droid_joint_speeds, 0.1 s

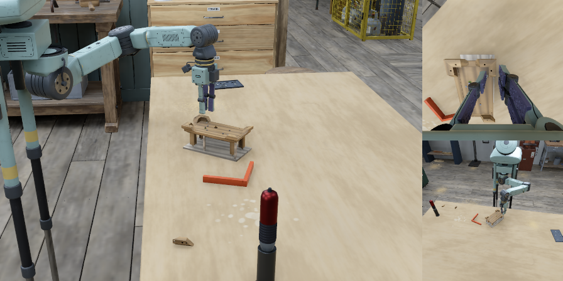R joints -58 98 79 101 80 99 170, 720 63 120, 0 0 -100, 57 82 0, 25. Torso joints 588. Base. Camera 621 -1646 760, 6 91 -41, 100 -7 0

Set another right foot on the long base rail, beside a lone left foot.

[0.02, 0.08, -0.08, -0.04, -0.09, 0.07, 0.00, 0.79, 0.000, 0.000, 0.000, 0.00]
